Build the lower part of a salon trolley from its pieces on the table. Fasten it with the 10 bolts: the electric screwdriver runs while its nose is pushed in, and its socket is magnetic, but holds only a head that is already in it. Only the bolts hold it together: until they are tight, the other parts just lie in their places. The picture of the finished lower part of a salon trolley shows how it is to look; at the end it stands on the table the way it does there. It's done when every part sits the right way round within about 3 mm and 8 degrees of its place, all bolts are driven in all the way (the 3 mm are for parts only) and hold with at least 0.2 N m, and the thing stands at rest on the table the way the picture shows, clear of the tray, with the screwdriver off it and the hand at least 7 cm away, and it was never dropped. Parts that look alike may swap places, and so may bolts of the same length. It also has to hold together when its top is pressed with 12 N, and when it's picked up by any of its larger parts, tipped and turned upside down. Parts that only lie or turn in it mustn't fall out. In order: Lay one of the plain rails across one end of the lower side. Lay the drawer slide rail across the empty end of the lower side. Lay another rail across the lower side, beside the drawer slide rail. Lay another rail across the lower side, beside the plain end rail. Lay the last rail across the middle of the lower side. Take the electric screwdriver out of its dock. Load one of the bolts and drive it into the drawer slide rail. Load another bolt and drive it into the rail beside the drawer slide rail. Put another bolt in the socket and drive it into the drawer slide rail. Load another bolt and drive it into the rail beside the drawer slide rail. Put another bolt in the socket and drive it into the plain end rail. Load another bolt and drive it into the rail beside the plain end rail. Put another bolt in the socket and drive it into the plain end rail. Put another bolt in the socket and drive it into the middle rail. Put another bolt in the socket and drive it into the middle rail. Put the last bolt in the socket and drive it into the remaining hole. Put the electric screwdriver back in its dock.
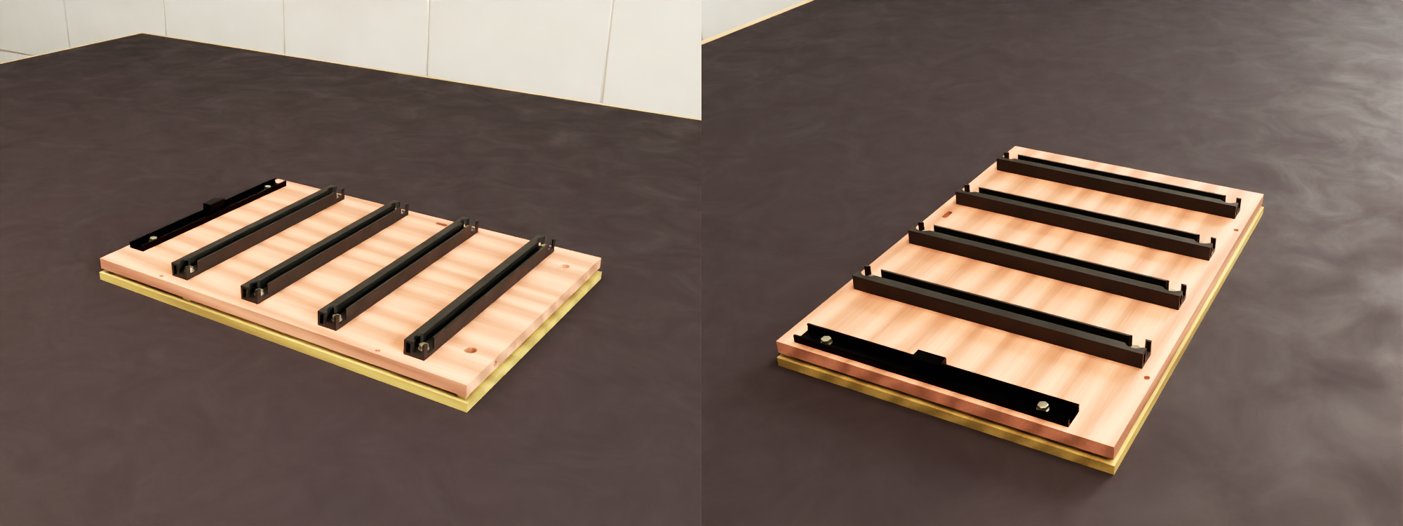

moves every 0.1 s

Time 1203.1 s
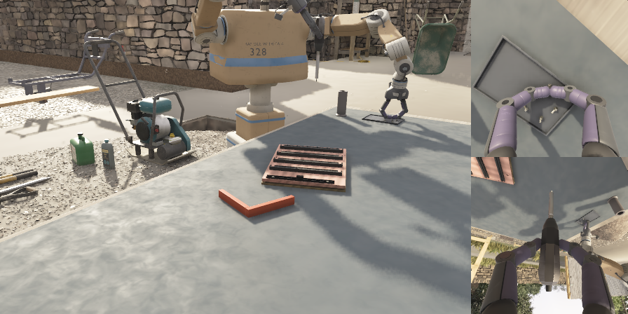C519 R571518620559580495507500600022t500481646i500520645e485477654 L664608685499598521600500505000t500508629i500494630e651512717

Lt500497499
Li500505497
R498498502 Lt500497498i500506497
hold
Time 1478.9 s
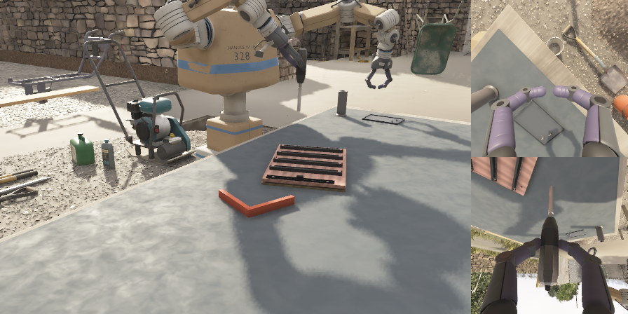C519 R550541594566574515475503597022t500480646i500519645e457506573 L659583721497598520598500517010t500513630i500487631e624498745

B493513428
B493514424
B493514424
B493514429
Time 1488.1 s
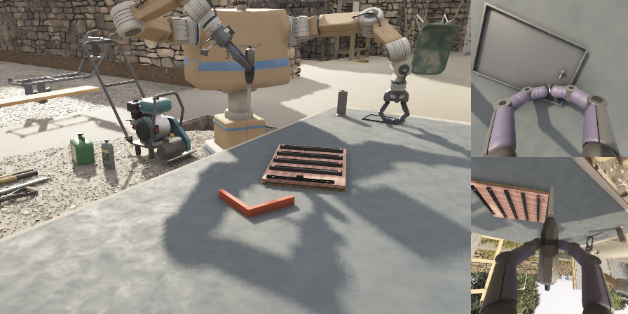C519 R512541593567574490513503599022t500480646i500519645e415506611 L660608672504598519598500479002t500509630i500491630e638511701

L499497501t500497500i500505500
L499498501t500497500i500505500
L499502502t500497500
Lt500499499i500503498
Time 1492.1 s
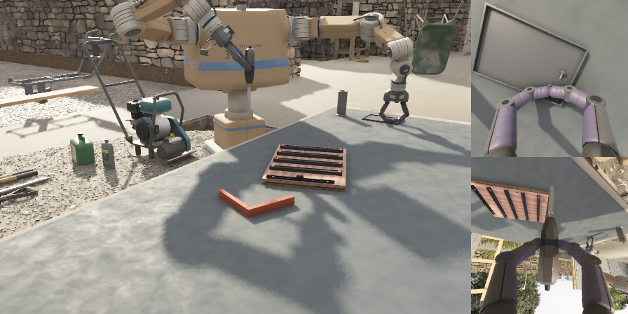C519 R512541593567574490513502599022t500480646i500519645e415506611 L660608672504598519598500479000t500507629i500494630e639515702

R500491501 L500498501
R501486500 L500494501
R503482498 L500484500e498489496
R506479495 L499473500500499500500i500507496
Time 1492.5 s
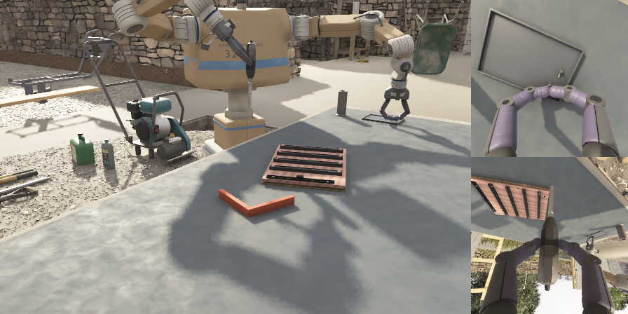C519 R513537593567574490513502599022t500480646i500519645e416504611 L661606672504598519598500479000t500507630i500494630e639513702

R511476490e516480500 L498464501497495500500
R515477485 L497459503494489501500e503475518
R519478481 L499452503492484502500e501468522
R520482479e526480500 L499447501490480504500e500469522
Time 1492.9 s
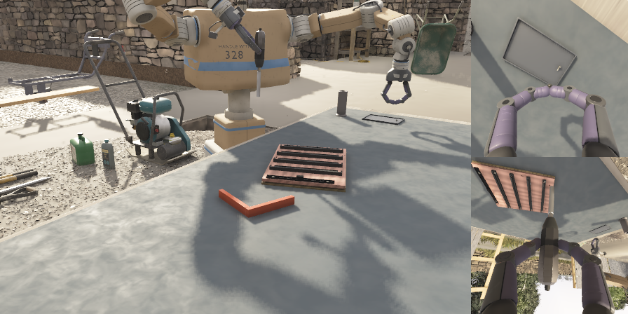C519 R520527585567574490512502599022t500480646i500519645e425496611 L660586672500600510600500497000t500507630i500494630e641503710

R517488480 L496448499489478505500
R513489484 L491449495490478506500
R509494489 L483453490491478507500
R506496491 L474458484491478508500
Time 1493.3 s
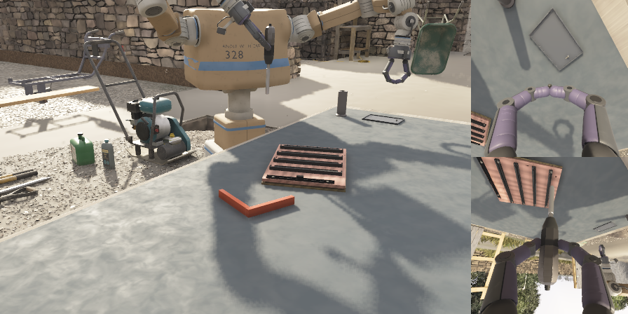C519 R526524579566574490512502599022t500480646i500519645e433490611 L655566668491599493595511528000t500507630i500494630e640493720

R502497496 L465469480491478509500e498491512
L460480476491479510500
L457489473491479511500
L455494472492479512500
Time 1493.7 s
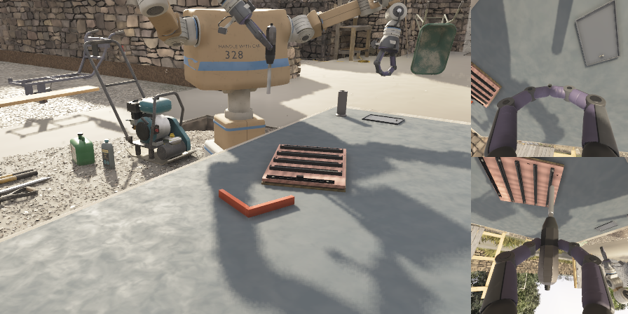C519 R527524578567574490513502599022t500480646i500519645e435490611 L639559656482595476580528553000t500507630i500494630e641492726

L455497472492479513500
L455498471492480513500
L453499472492480514500e503510500
L451499473493481515500
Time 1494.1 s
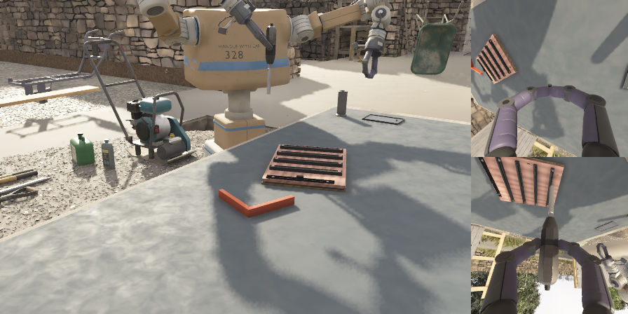C519 R527524578567574490513502599022t500480646i500519645e435490611 L620558644475589461555546570000t500507630i500494630e642497727

L452499473493481517500
L453500471493481518500
L454502471493482518500
R499498501 L454502471494483518500e500508482
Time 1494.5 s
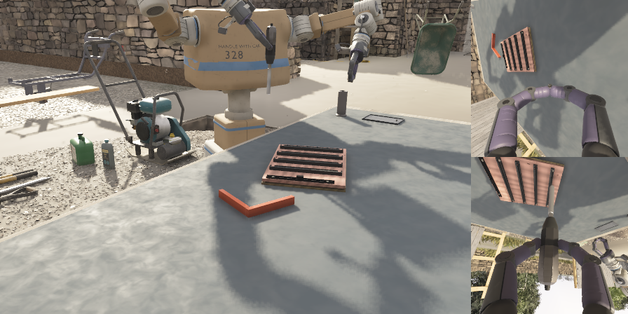C519 R527524578567574490513502599022t500480646i500519645e435490611 L601559631467578446521562576000t500507630i500494630e643501723

L454500471494484519500
L456499471495484520500
L456500470495485521500
Rt500532484 L456500470495486521500
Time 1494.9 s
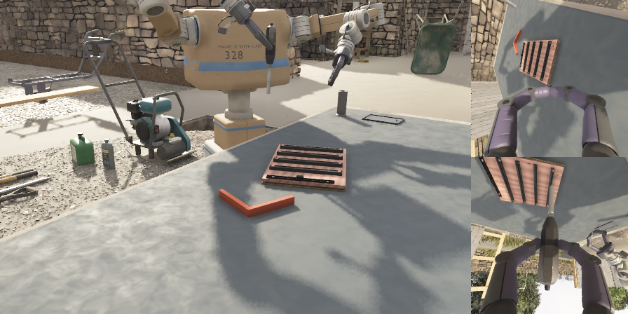C519 R527524578567574490513502599022t500480646i500519645e435490611 L583558618461564434486567573000t500507630i500494630e642504712

L455500471495486521500e491515466
L456500472496486522500
L456500472496488523500
L457500472496489523500
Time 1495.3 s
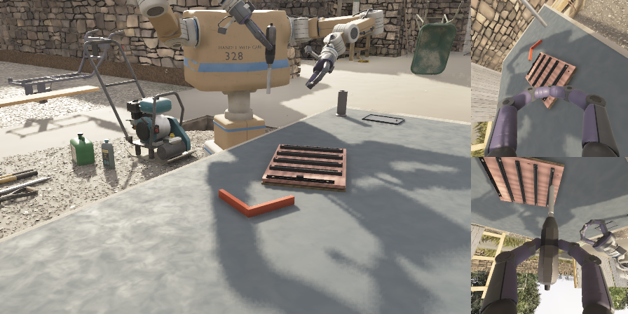C519 R527524578567574490513502599022t500480646i500519645e435490611 L565558606456548424453560565000t500507630i500494630e637511698

L456502471496489523500e480532464
L455503471496490524500
L455505472496491524500e472542467
L456511472497492524500
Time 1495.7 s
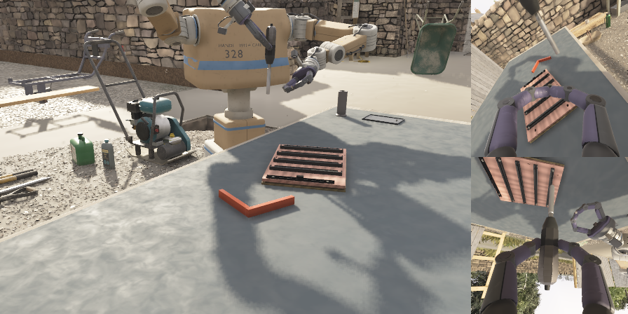C519 R526524578567574490513502599022t500480646i500519645e434490611 L546560593454529416428542555000t500507630i500494630e628525684

L460515471497493525500
L464520472497494525500e459554482
L470530476497495525500
L476536480497496523500
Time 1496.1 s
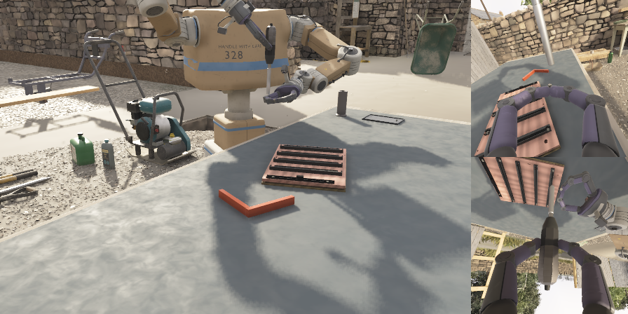C519 R526524578567574490513502599022t500480646i500519645e435490611 L533568582453513413415518549000t500507630i500495630e612545676

L484539485497497520500e456547501
L492534490498498515500
L497526495499499508500
L499517498
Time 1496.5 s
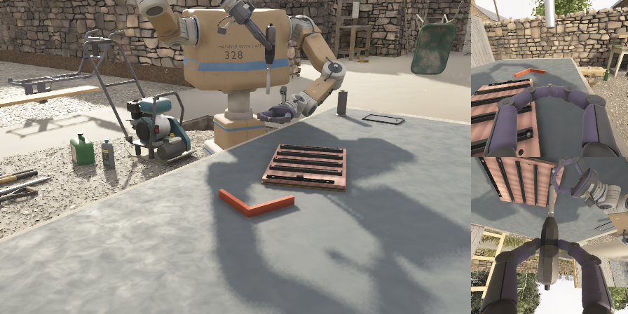C519 R526524578567574490513502599022t500480646i500519645e435490611 L528582577453500412412500547000t500507630i500495630e597560676

L499509500
hold
L501499502500499500500
hold
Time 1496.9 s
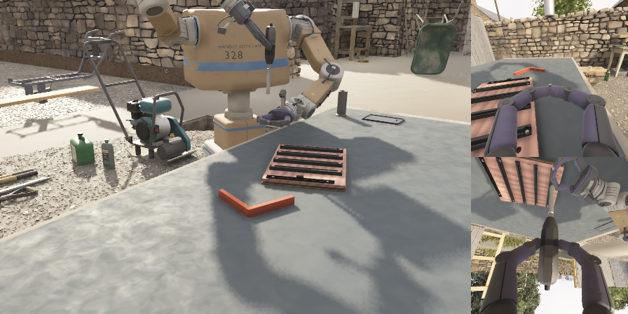C519 R526524578567574490513502599022t500480646i500519645e435490611 L528584576454500411411500546000t500507630i500495630e595562677

hold
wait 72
R500502502500502499500 L500499501499498500500
R500510504500505499500 L500499500499495500500
R500520504500508499500 L499499501500493500500
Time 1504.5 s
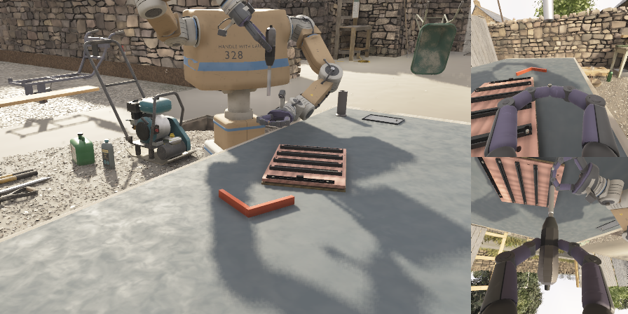C519 R526526578567573487516502599022t500480646i500519645e433492610 L528584576457500410410500543000t500507630i500495630e594563677

R500528504500512499500 L499499502500492500500
R501530504500511498500 L499499502500492500500
R501525503 L499498501500492500500
R500517502500502500500 L500499502500494500500
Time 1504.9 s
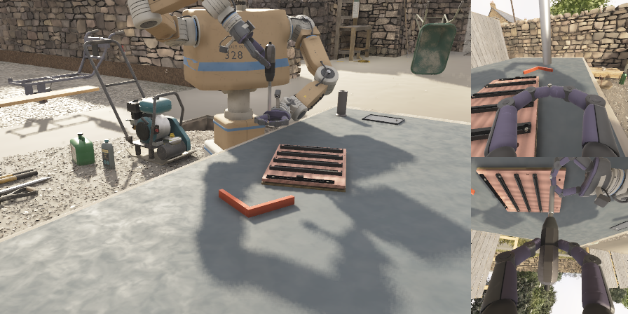C519 R527537579566572479529502596022t500480646i500519645e430500608 L528584576466500406406500534000t500507630i500495630e590566678

R500507502
hold
hold
L500498501
hold
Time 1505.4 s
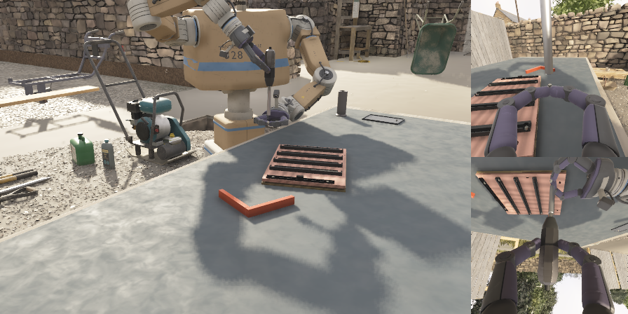C519 R526541578566572478530502595022t500480646i500519645e429501608 L528584576469500405405500531000t500507630i500495630e589566678

hold
hold
hold
hold
hold
hold
hold
hold
hold
hold
hold
hold
hold
hold
hold
hold
hold
hold
Ri500455469
hold
hold
hold
hold
hold
hold
hold
hold
Ri500456470
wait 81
L501497502
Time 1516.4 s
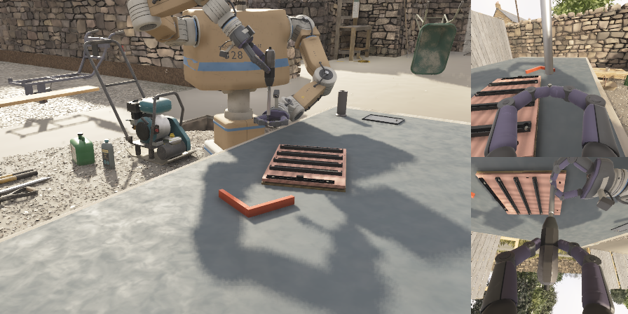C519 R526541578566572478530502595022t500480646i500519644e429501608 L528584576469500405405500531000t500507630i500495630e589566678

L501494504e503496498
L501491505
L500490504
L500492502
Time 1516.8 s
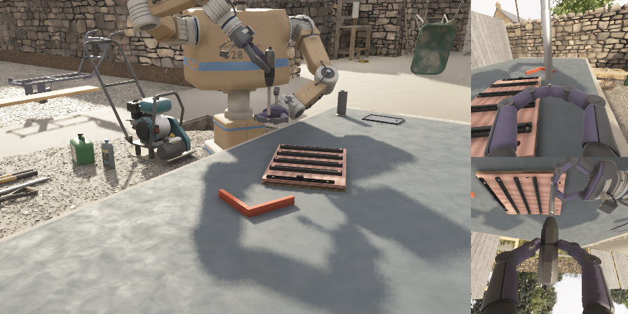C519 R527541579566572478530502595022t500480646i500519644e429501608 L528582577469500405405500531000t500507630i500495630e591565678

L500493501
L500495501
L501496502
L501497502
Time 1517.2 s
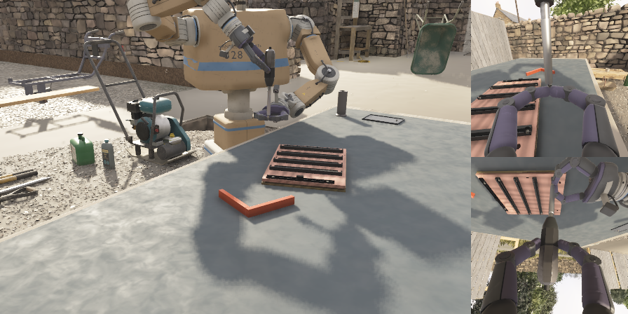C519 R526541578566572478530502595022t500480646i500519644e429501608 L528580577469500405405500531000t500507630i500495630e591564677

hold
hold
hold
hold
hold
hold
hold
hold
hold
hold
hold
hold
hold
hold
hold
hold
hold
hold
hold
hold
hold
hold
hold
hold
hold
hold
hold
hold
Rt500533483
hold
hold
hold
hold
hold
hold
hold
hold
hold
hold
hold
L501497502
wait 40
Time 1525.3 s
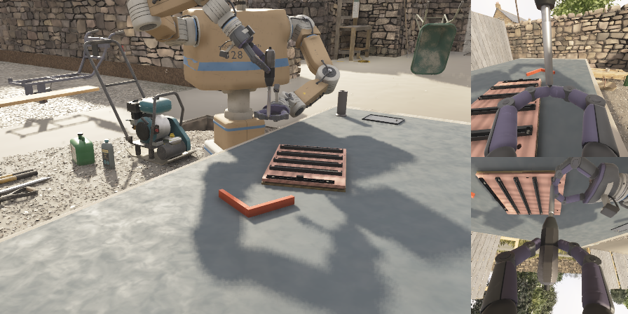C519 R526541578566572478530502595022t500480646i500519644e429501608 L528580577469500405405500531000t500507630i500495630e592564677

L501495501
L501493502
L501494502
hold
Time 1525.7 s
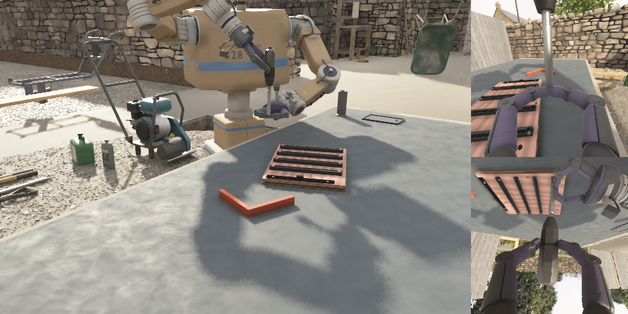C519 R526540579566572478530502595022t500480646i500519644e429501608 L528579577469500405405500531000t500507630i500495630e593564677

Ri500456471
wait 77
Lt500497498i500505497
L500498501t500499499i500502499
Lt500501500i500499500
L500499501t500503500i500497500
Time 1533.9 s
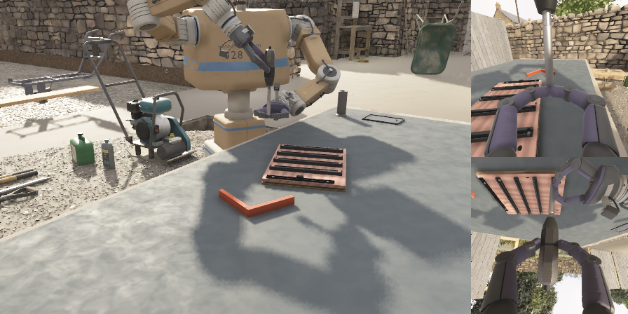C519 R526540578566572478530502595022t500480646i500519644e429501608 L528578577469500405405500531000t500508630i500495630e592564677

Lt500505500i500494500
L501500503t500508500i500491500
L501501505t500508500i500494500
L502503508t500506500
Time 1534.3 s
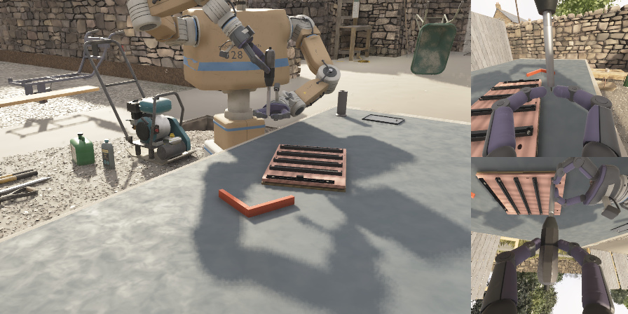C519 R526541579566572478530502595022t500480646i500519644e429501608 L528579578469500405405500531009t500514630i500488630e592564678

L503504511t500500501
R501495498499501500500 L503503509t500497500
R502494493499502500500
R504498482500506500500
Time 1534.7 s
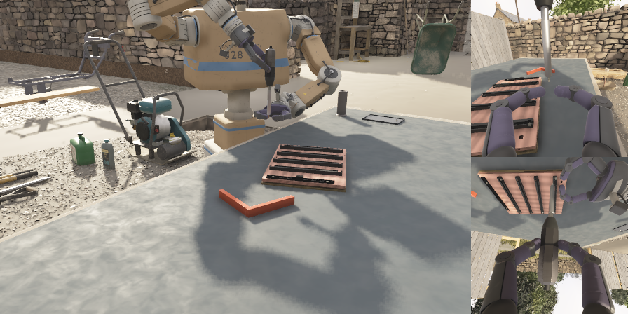C519 R527540577565572477531502595022t500480646i500519644e430501608 L529581581469500405405500531012t500515630i500486630e594565679

R505503471500511500500
R507510464499515500500
R508516459499517500500e523505497
R507520457499519499500 Le500497497
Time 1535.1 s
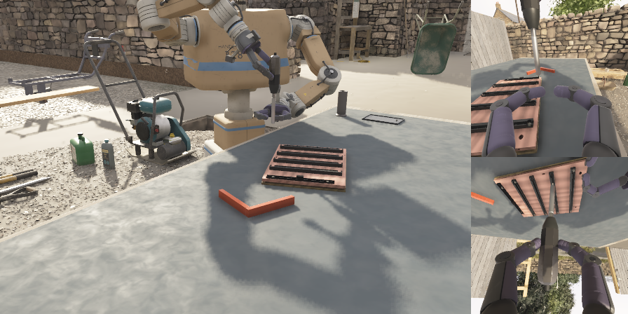C519 R529545562560572465548502588022t500480646i500519644e438502607 L529581580469500405405500531012t500514630i500486630e594565679

R504523458498518500500
R502527468498515500500
R502530478498511500500
R501523490499506500500
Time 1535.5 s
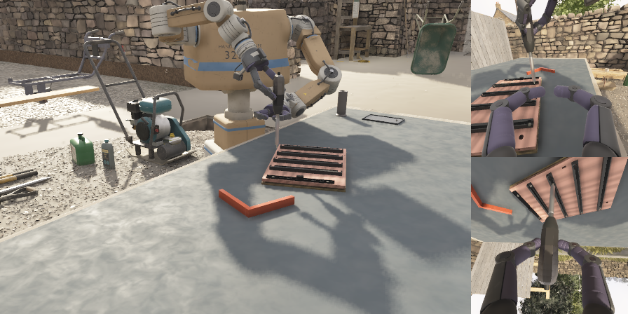C519 R531555547552572454565503576022t500480646i500519644e446507605 L529581580469500405405500531012t500514630i500486630e594565679

R500516497
R500507501
R500501502
hold
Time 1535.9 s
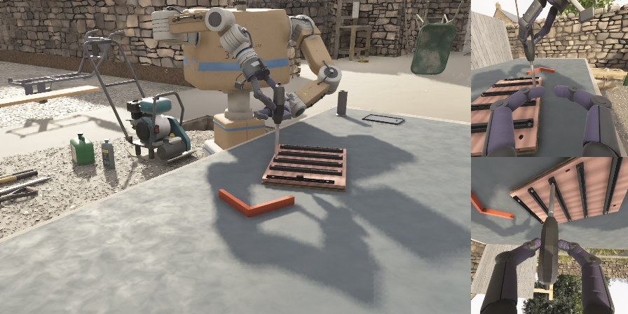C519 R531562545550572452567503574022t500480646i500519644e447510605 L529581580469500405405500531012t500514630i500486630e594565679

hold
hold
hold
hold
hold
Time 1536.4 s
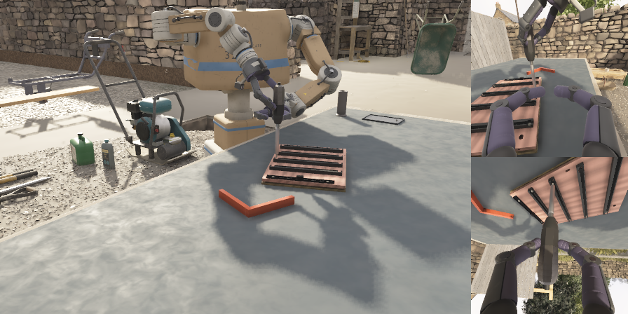C519 R531562545550572452567503574022t500480646i500519644e447510605 L529581580469500405405500531012t500514630i500486630e594565679

hold
hold
hold
hold
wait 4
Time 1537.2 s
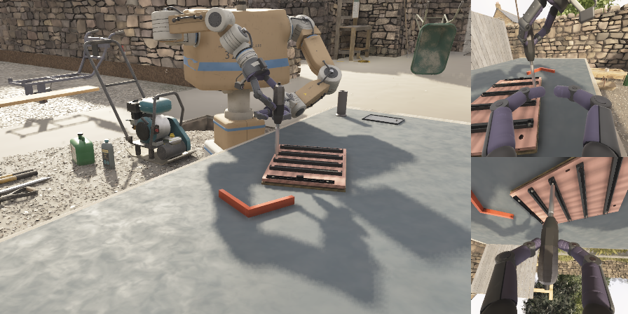C519 R531562545550572452567503574022t500480646i500519644e447510605 L529581580469500405405500531012t500514630i500486630e594565679

hold
hold
hold
hold
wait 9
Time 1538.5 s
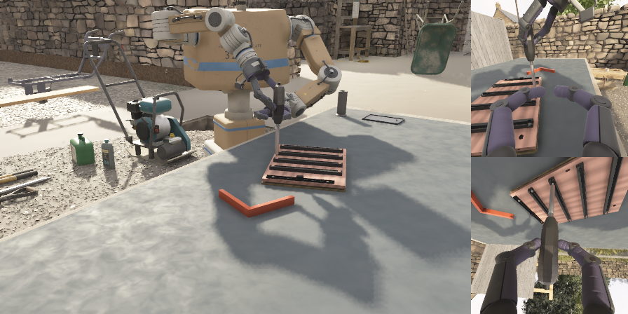C519 R531562545550572452567503574022t500480646i500519644e447510605 L529581580469500405405500531012t500514630i500486630e594565679

hold
hold
hold
hold
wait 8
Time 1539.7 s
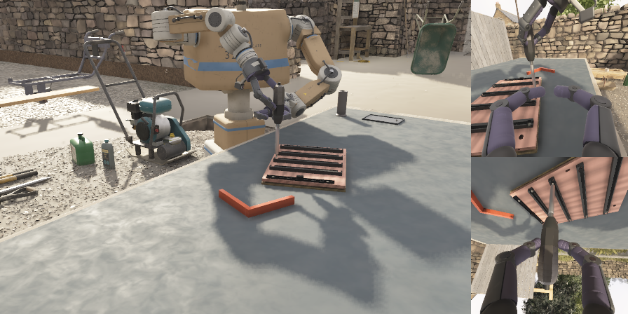C519 R531562545550572452567503574022t500480646i500519644e447510605 L529581580469500405405500531012t500514630i500486630e594565679

hold
hold
hold
hold
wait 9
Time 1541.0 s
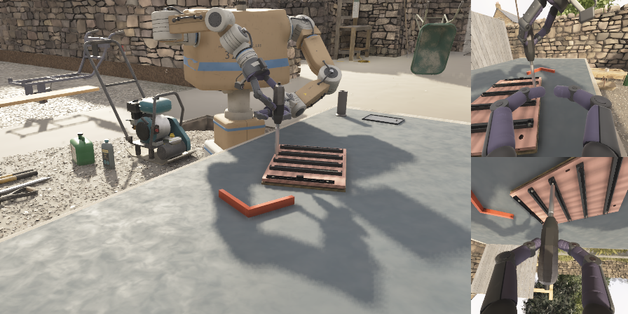C519 R531562545550572452567503574022t500480646i500519644e447510605 L529581580469500405405500531012t500514630i500486630e594565679

hold
hold
Ri500456472
hold
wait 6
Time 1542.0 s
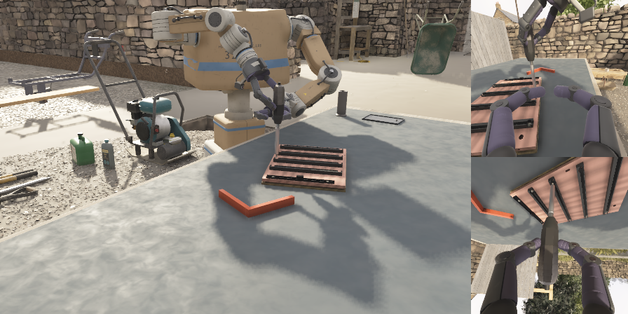C519 R531562545550572452567503574022t500480646i500519645e447510605 L529581580469500405405500531012t500514630i500486630e594565679

hold
hold
hold
hold
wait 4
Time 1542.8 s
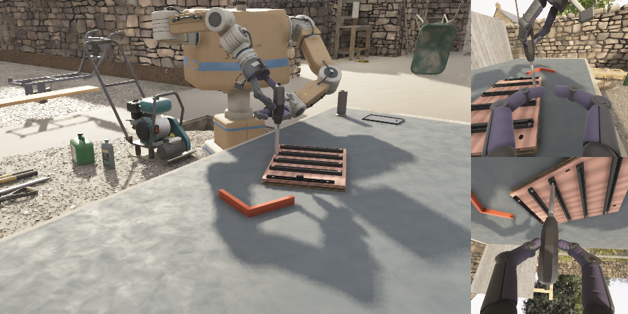C519 R531562545550572452567503574022t500480646i500519645e447510605 L529581580469500405405500531012t500514630i500486630e594565679

hold
hold
hold
hold
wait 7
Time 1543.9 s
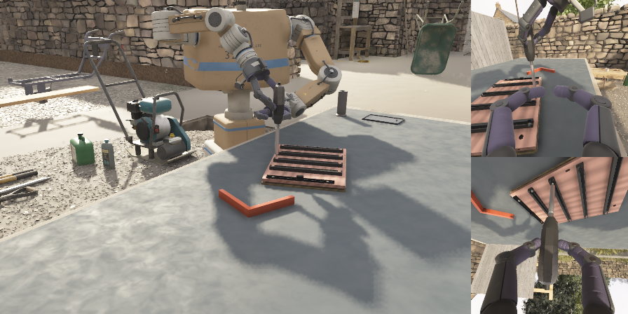C519 R531562545550572452567503574022t500480646i500519645e447510605 L529581580469500405405500531012t500514630i500486630e594565679

hold
hold
hold
hold
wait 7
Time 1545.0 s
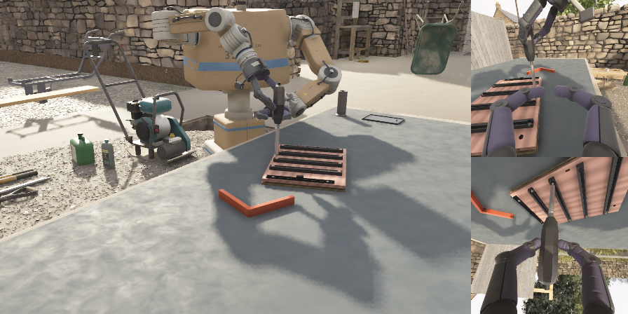C519 R531562545550572452567503574022t500480646i500519645e447510605 L529581580469500405405500531012t500514630i500486630e594565679

hold
hold
hold
hold
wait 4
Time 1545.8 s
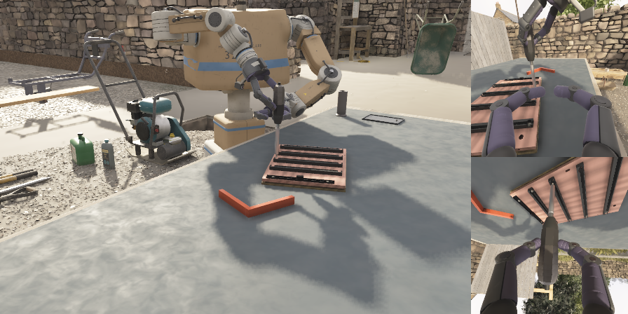C519 R531562545550572452567503574022t500480646i500519645e447510605 L529581580469500405405500531012t500514630i500486630e594565679

hold
hold
hold
hold
hold
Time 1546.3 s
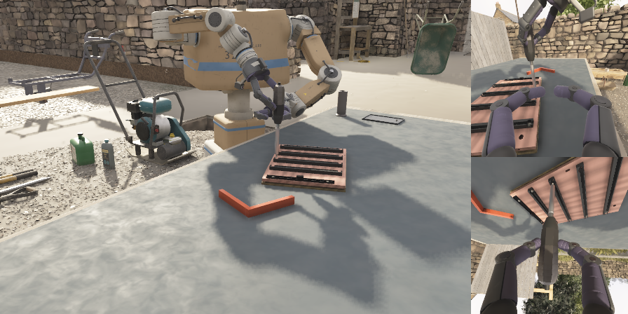C519 R531562545550572452567503574022t500480646i500519645e447510605 L529581580469500405405500531012t500514630i500486630e594565679

hold
hold
hold
hold
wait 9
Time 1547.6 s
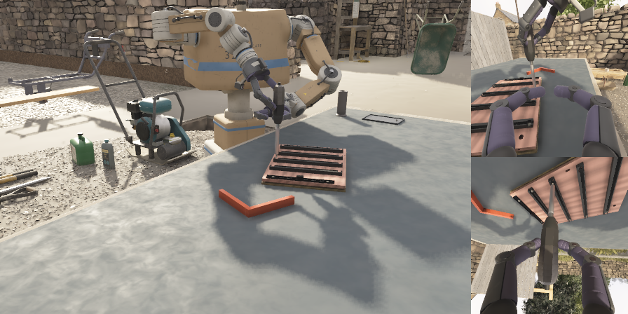C519 R531562545550572452567503574022t500480646i500519645e447510605 L529581580469500405405500531012t500514630i500486630e594565679

hold
hold
hold
hold
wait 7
